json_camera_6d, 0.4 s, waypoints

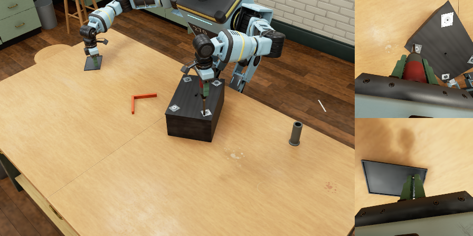R -483 -321 2177, 6 75 66, 42 58 -69, 6. L 111 -115 1513, 6 74 67, -26 -63 73, 36. Base. Camera 1210, -6 -74 -67
{"right": {"position": [-0.483, -0.321, 2.177], "rotation": [0.904, -0.320, 0.283, 0.424, 0.583, -0.693], "gripper": 0.006}, "left": {"position": [0.111, -0.115, 1.513], "rotation": [-0.962, 0.222, -0.156, -0.264, -0.631, 0.730], "gripper": 0.036}, "base": [0.000, 0.000, 0.000]}

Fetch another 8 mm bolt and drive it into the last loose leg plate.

{"right": {"position": [-0.483, -0.316, 2.183], "rotation": [0.905, -0.319, 0.283, 0.422, 0.584, -0.693], "gripper": 0.000}, "left": {"position": [0.111, -0.113, 1.514], "rotation": [-0.963, 0.222, -0.156, -0.264, -0.632, 0.729], "gripper": 0.001}, "base": [0.000, 0.000, 0.000]}
